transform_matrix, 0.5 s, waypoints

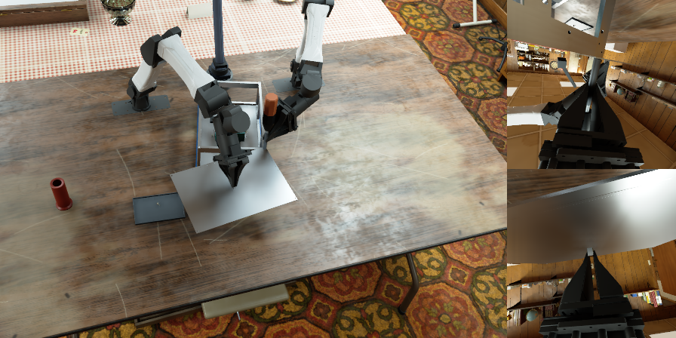R 563 -107 896, 72 9 -69, -15 99 -2, 7. L 443 30 927, 40 -88 -26, 91 42 0, 10. Camera 1401 -410 2071, -58 25 -78, 29 95 9
right matrix: -0.679 -0.147 0.720 0.563 -0.116 0.989 0.092 -0.107 -0.725 -0.021 -0.688 0.896; gripper: 0.007
left matrix: -0.108 0.909 0.403 0.443 0.233 0.417 -0.879 0.030 -0.966 -0.001 -0.257 0.927; gripper: 0.010

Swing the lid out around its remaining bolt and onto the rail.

right matrix: -0.688 -0.017 0.725 0.544 -0.030 1.000 -0.005 -0.121 -0.725 -0.025 -0.688 0.897; gripper: 0.000
left matrix: -0.107 0.909 0.404 0.443 0.233 0.418 -0.878 0.030 -0.966 0.000 -0.257 0.927; gripper: 0.000
